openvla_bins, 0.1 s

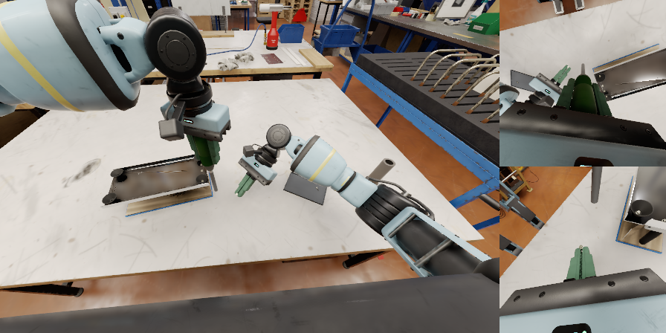R -31 81 529, -57 79 21, -70 -61 38, 2. L -96 -24 377, 0 66 75, -94 -25 22, 30. Base. Camera 541, 0 -65 -76

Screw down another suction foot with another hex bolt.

115 129 124 116 130 136 0 128 128 128 128 128 128 2 128 128 128
